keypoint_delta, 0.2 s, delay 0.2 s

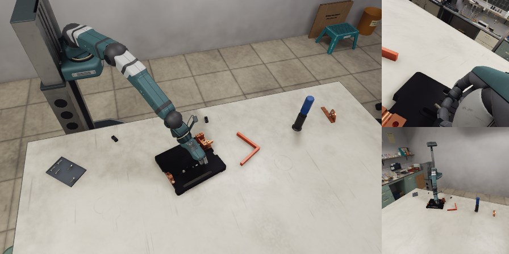R 56 1014 661, 28 96 7, 48 -7 -87, 0, tips 19 39 107, 19 53 108, 6 45 63. Base. Camera 1047, 0 76 65, 100 0 0

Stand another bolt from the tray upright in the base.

R512502502474505493478506496t500509495i501491493m500500500
